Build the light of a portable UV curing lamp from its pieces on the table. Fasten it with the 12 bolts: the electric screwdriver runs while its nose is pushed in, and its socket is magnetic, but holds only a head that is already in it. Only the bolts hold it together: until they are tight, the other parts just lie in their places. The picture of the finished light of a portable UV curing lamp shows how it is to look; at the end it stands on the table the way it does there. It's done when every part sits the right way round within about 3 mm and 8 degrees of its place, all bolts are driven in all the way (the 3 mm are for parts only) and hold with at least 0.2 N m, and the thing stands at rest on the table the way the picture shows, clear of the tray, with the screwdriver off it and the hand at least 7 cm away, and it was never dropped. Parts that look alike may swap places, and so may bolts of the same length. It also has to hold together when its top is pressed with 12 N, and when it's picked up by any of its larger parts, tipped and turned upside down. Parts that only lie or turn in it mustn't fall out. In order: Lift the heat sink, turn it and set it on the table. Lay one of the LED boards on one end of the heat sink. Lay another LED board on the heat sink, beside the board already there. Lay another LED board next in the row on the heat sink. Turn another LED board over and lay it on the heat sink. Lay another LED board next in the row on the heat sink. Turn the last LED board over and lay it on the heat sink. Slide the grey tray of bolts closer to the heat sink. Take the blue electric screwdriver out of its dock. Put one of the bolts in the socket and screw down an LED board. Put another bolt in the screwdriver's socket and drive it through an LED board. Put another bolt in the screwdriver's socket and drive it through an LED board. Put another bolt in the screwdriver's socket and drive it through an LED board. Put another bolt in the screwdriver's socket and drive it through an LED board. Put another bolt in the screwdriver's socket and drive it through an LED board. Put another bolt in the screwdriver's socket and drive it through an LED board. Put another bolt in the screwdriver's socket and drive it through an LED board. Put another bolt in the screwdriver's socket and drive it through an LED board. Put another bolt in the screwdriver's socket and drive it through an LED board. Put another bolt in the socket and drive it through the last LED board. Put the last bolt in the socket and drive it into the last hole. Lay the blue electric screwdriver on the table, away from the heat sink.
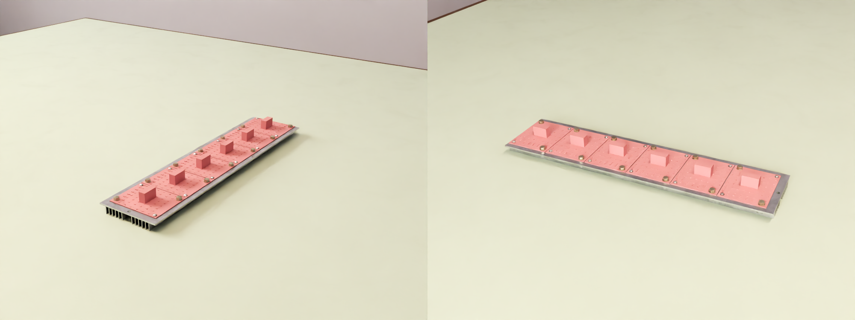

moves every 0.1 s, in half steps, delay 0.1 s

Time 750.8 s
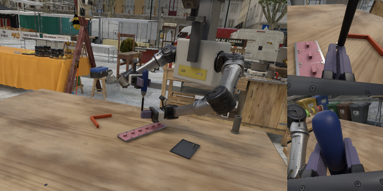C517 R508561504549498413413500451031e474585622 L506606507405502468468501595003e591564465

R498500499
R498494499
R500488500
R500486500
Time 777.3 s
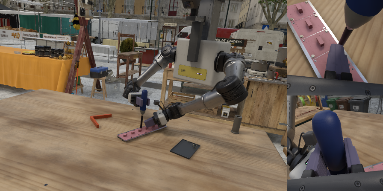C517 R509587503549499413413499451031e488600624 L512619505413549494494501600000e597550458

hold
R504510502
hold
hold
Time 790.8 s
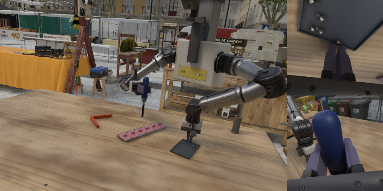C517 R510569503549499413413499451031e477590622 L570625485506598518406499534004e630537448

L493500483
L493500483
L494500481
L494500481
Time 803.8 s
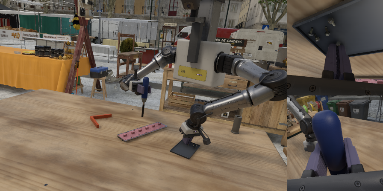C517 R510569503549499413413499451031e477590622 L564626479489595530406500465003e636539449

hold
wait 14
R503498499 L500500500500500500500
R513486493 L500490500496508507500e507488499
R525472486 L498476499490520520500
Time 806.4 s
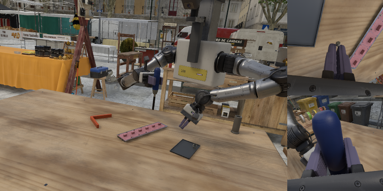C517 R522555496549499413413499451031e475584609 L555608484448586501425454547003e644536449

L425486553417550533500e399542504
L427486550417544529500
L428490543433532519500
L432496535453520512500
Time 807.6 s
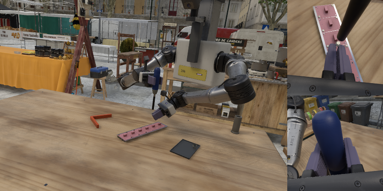C517 R522555496549499413413499451031e475584609 L522606501421556473468500595003e604548454

L498500499
hold
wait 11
R499502502
R498510504
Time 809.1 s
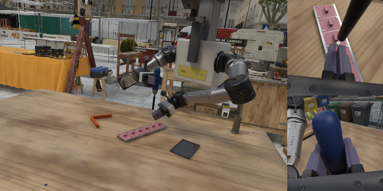C517 R522555496549499413413499451031e475584609 L522606501421556473468500595003e604548454

R497520505
R497522505
R498520504
R500514500 L500498500
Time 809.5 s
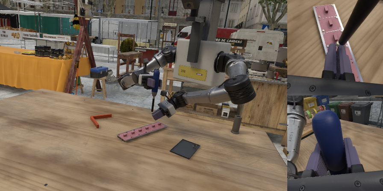C517 R522559497549499413413499451031e475585611 L522606501421556473468500595003e604548454

R501510498 L500500500499500502500
R501506498 L496502498495500513500
R500506500 L496502498492500525500
R500506500 L496500498489500530500
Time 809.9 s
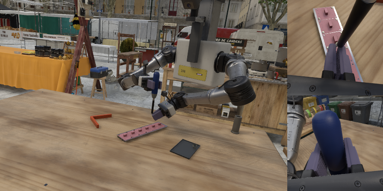C517 R522561497549499413413499451031e476586612 L522606501418551472468500595003e604549455

L496498498489500530500e508538506
R498504499 L495498497491500531500
L494496499490500533500
R500504500 L494496499490500533500
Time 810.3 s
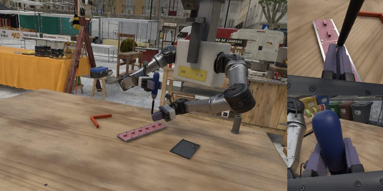C517 R522562497549498413413499451031e476587612 L521607501410530469468500595003e606558456

L496496500491500531500
R502504501 L495496497489500530500
L495496497490500528500e496524512
R500504500 L496496498494500520500
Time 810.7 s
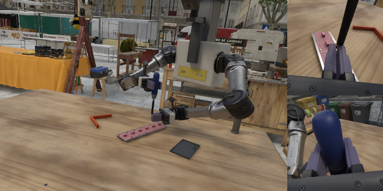C517 R522562497549498413413499451031e476587612 L520607500406508468468500595003e608565458

R498506499 L498496499498500508500
hold
R498502499
R498496499 L500496500
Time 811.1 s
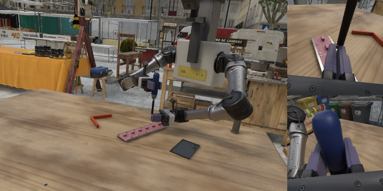C517 R522562497549498413413499451031e476587612 L519607500405502468468500595003e607567459

R497490501
R499488502
R500488500
hold
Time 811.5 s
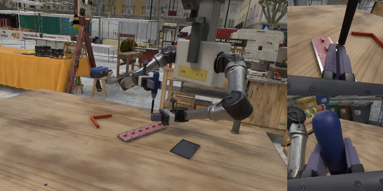C517 R522560497549499413413499451031e475586612 L519606500405501468468500595003e607567459

hold
hold
L500502500
R500498500
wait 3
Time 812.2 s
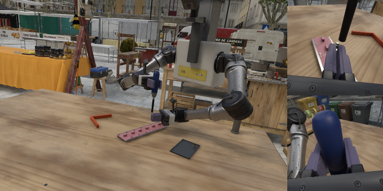C517 R522560497549499413413499451031e475586611 L519606500405502468468500595003e607567459

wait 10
R499500497
R499504493
R501508494
R502508496
R503506499
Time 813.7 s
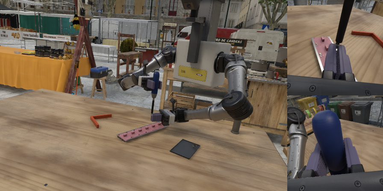C517 R522561496549499413413499451031e476586611 L519606500405502468468500595003e607567459

R503504499
R502502501
R498500504
R496500503
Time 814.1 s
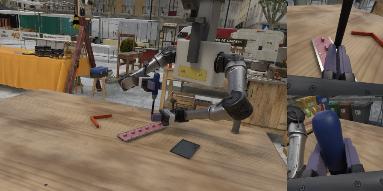C517 R522562496549499413413499451031e476587611 L520606500405502468468500595003e607567459

R494500499
hold
R499498497
hold
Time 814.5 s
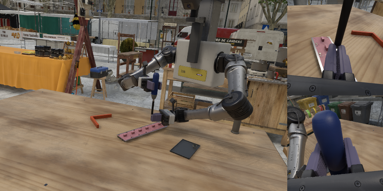C517 R521562496549498413413500451031e476587611 L519606500405502468468500595003e607567459

R503498499
R502500501
R499502502
R499506502
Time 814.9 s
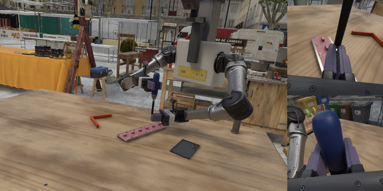C517 R522562496549499413413499451031e476587611 L519606500405502468468500595003e607567459

R500510500 L500498500
R500512500
hold
hold
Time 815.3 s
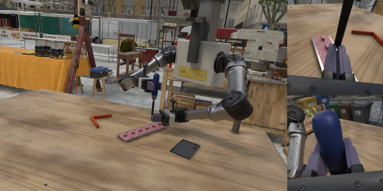C517 R522563496549498413413499451031e476587611 L520607500405503468468500595003e607567459

L498496499
L498496499
hold
R500498500 L500500500500500500500
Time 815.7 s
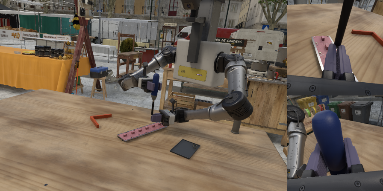C517 R522563496549498413413499451031e476587612 L519607500405503468468500595003e607567459

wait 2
R501502498
hold
L501498498
hold
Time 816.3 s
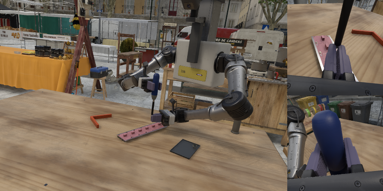C517 R522563496549499413413499451031e476587611 L520607500405503468468500595003e607567459

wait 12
L500498500500500500515
L500498500500500500511
hold
hold
hold
hold
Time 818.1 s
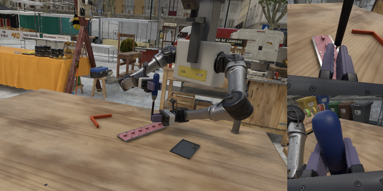C517 R522563496549499413413499451031e476587611 L520607500405503468468500595013e608567459

hold
L500502500
hold
R500498500
hold
L505500503501500498500
L515502506502502492500
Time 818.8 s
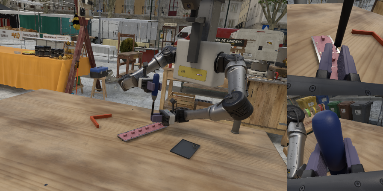C517 R522563496549499413413499451031e476587611 L520607500405503468468500595014e607567459

R502506501 L529508509505506482500
R503516504 L545514512506510471500
R503532506 L554528517508512463500
R507548508 L555544520510514460500e522470484
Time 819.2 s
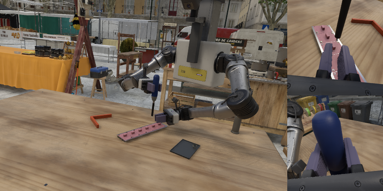C517 R522565497549499413413499451031e477588612 L527609503406518473472501596014e611564457

R508560511 L544544519510512464500
R508564511 L532532512507508474500e517490493
R509556509 L517518507506506485500
R508540506
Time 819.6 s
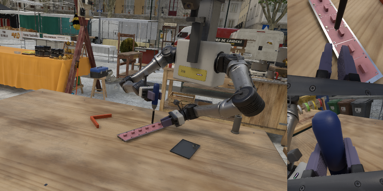C517 R524577499549499413413499451031e479591616 L535617506410540481480501598014e615560454

R504520502
L498500499
hold
hold
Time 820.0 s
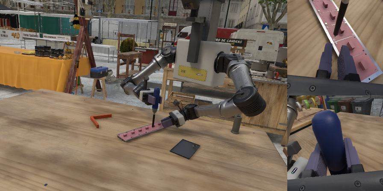C517 R525581499549499413413499451031e481594618 L536617506411542483481500598014e616560454

hold
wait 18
R500500500 L497498505498500499486
R502502501 L496496516499504497500
R503506504 L491492534501508494500
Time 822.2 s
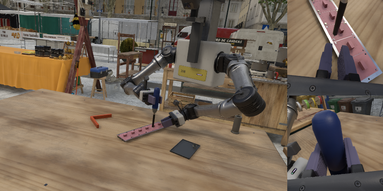C517 R525582499549499413413499451031e481594618 L536617507411542482481501598013e616560454

R502508501 L485488555501512489500
R500510500 L480490564501516489500
R497508501 L479502561500516491500
R500506500 L486514544501510494500
